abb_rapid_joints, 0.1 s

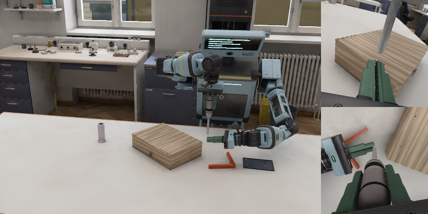R joints 143 18 -89 74 -72 103 64, 555 -83 1068, 0 0 -100, -8 -100 0, 33. L joints 82 17 -52 78 -62 55 -69, 557 -72 895, -8 -98 -15, -100 8 0, 2. Torso joints 347. Base. Camera 2054 -68 1643, -92 -15 -37, -17 99 1
T_ROB_R: MoveAbsJ [142.7,17.5,-88.6,74.5,-72.1,102.7,63.8], vmax, fine, tool0;
T_ROB_R: g_MoveTo 32.8;
T_ROB_L: MoveAbsJ [81.9,16.8,-52.0,77.9,-62.2,54.7,-69.2], vmax, fine, tool0;
T_ROB_L: g_MoveTo 1.8;
Set_torso [347.0];
Set_base [0.0,0.0,0.0];

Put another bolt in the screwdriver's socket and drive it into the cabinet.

T_ROB_R: MoveAbsJ [141.9,17.7,-88.9,75.1,-72.6,101.9,64.0], vmax, fine, tool0;
T_ROB_R: g_MoveTo 0.0;
T_ROB_L: MoveAbsJ [81.8,16.8,-52.0,78.0,-62.2,54.7,-69.2], vmax, fine, tool0;
T_ROB_L: g_MoveTo 0.0;
